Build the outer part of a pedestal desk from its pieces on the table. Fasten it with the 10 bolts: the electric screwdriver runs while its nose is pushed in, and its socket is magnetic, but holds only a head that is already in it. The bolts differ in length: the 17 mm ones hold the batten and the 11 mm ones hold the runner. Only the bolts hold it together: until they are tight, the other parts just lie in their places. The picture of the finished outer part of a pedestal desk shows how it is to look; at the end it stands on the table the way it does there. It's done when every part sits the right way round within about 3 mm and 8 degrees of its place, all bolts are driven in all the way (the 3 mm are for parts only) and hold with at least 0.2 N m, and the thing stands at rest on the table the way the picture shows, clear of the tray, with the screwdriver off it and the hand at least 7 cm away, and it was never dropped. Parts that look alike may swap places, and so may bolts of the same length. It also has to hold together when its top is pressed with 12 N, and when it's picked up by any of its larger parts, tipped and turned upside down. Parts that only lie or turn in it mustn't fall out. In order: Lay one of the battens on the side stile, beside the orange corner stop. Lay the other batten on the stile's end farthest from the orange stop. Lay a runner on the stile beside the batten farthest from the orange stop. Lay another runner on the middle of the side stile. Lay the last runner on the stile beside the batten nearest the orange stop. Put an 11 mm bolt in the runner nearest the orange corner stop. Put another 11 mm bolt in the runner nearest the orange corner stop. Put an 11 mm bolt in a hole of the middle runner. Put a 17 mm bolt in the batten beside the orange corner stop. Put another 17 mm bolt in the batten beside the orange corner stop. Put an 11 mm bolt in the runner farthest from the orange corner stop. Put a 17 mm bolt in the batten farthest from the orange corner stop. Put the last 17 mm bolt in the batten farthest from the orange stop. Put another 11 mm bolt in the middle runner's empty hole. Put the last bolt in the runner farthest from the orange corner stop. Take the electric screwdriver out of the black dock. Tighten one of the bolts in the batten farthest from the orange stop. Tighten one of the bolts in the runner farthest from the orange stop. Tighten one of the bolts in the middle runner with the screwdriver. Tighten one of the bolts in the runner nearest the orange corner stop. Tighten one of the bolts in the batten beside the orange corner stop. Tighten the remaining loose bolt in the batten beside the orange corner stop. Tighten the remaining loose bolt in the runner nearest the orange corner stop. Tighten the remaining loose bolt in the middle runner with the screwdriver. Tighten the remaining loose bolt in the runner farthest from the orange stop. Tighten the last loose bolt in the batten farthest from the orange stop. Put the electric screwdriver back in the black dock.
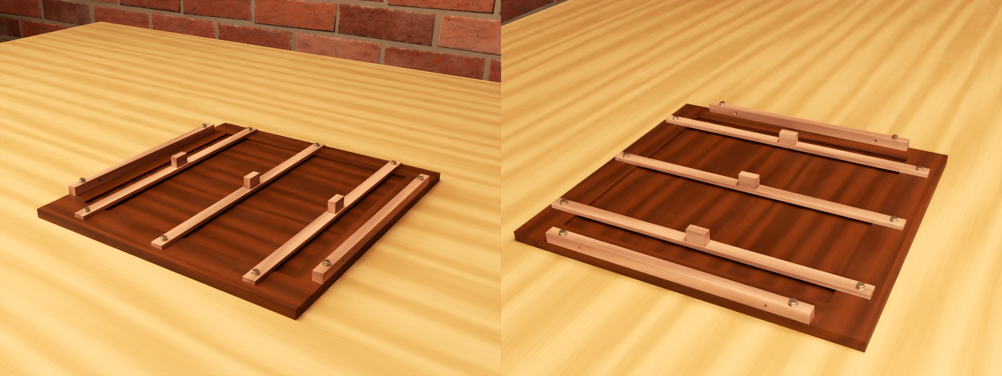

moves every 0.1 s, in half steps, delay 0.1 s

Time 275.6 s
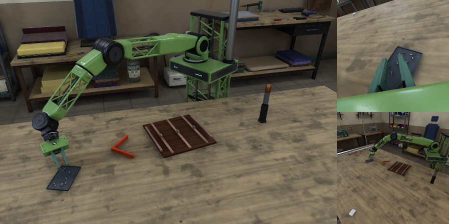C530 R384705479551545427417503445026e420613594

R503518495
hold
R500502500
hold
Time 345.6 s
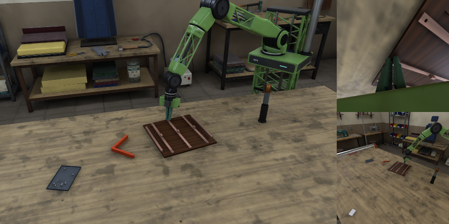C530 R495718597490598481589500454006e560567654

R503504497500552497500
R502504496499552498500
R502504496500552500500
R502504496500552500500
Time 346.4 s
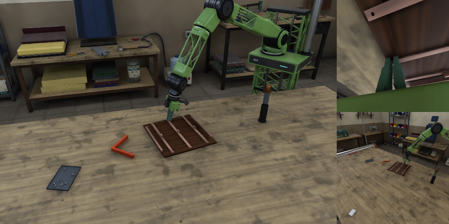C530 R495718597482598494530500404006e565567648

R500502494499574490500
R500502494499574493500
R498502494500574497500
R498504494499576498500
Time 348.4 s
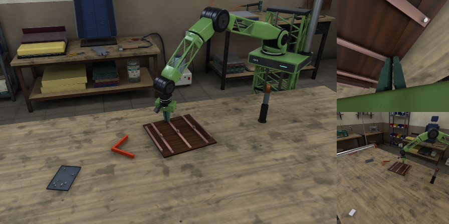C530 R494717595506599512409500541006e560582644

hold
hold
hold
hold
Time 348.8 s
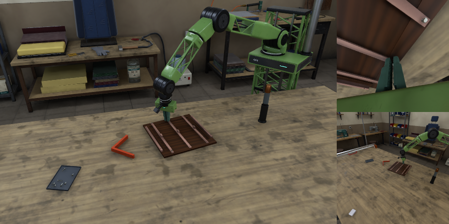C530 R494717595506599512409500541006e560582644

hold
hold
R502500499
R502502499
R500504500
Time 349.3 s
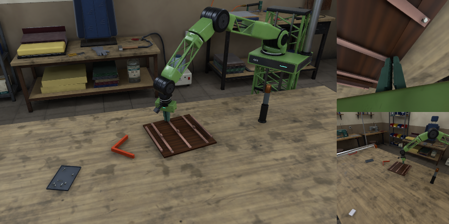C530 R494717595506599512409500541006e560582644

R500502500
R500502500
hold
hold
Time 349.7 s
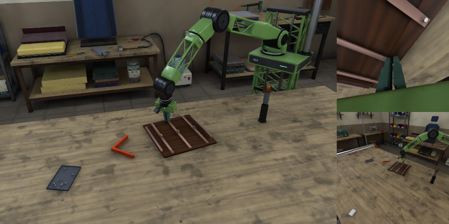C530 R494718595506599512409500541006e560582644

hold
hold
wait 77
R500502500498498501500
R500500500498496501500
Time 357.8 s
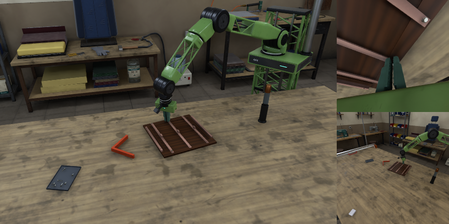C530 R494718595506599512409500541006e560582644

R502500499500492500500
R502498499500488500500
R502496499500482500500
R502494499500476500500
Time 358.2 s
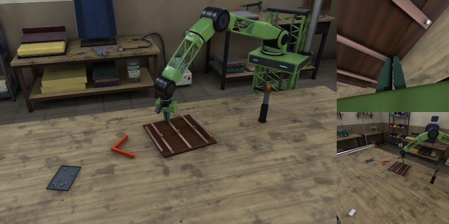C530 R494717595504599512406500534006e560582644

R502494499500470500500
R502494499500466500500
R500496500500468500500
R502496499500472500500
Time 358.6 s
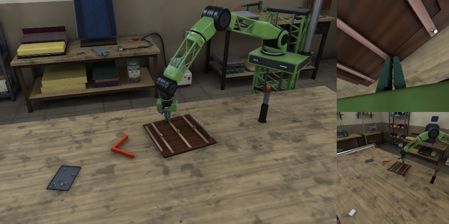C530 R495717595501599513401500512006e562580643

R502496499500480500500
R500496500500488500500
R500498500499494498500
hold
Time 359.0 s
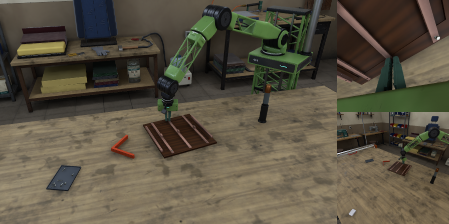C530 R495716595500599513400500499006e562579643

hold
hold
hold
hold
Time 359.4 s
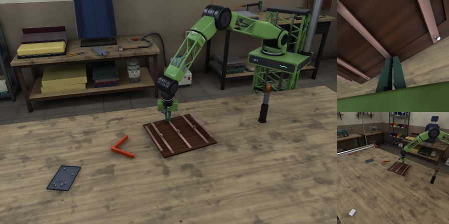C530 R495716595500599513400500498006e562579643

hold
hold
hold
hold
hold
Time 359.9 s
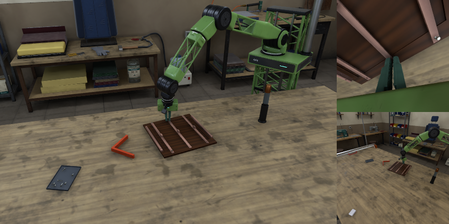C530 R495716595500599513400500498006e562579643

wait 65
R500500500
R500502500
R500502500
R500502500
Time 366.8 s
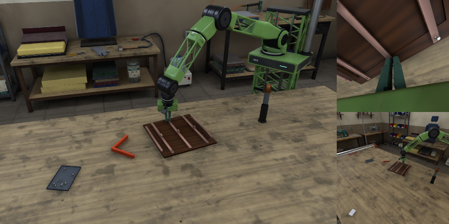C530 R495717595500599513400500499006e562579643

R500504500500504500500
R500504500500510500500
R500502500500516500500
R500502500500524500500
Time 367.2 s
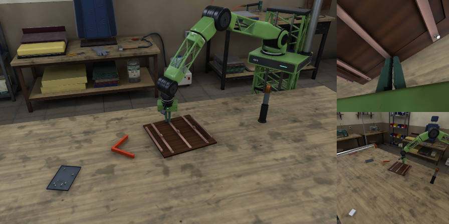C530 R495718595501599513400500503006e562580643

R500504500500534500500
R498504501500538500500
R498504501500540500500
R497504500501542502500
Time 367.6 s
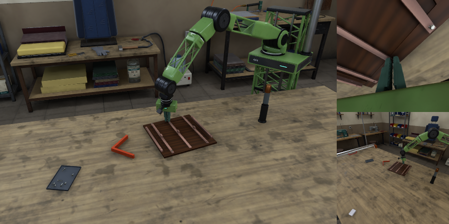C530 R495718595504599512404500528006e561581644

R499504498501542502500
R500504500502538499500
R500504500503534497500
R500502500506528498500
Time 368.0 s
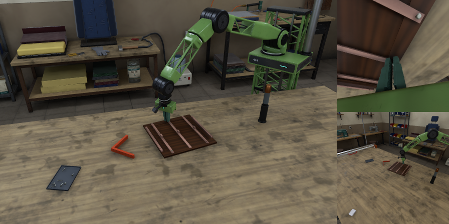C530 R494718595508599512416501555006e559583645

R500502500506518498500
R500500500503510497500
R500500500503504497500
R500498500
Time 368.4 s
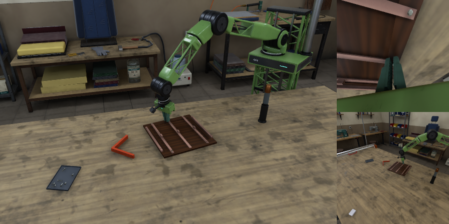C530 R494718595512598514423500564006e558586644

R499496498
hold
hold
hold
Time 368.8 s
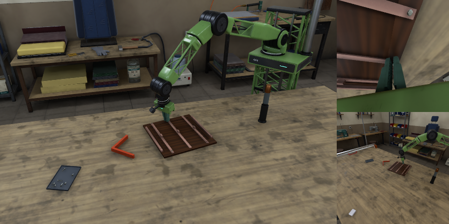C530 R494717595512598515423500564006e558586644

R502496499
hold
hold
R500500500
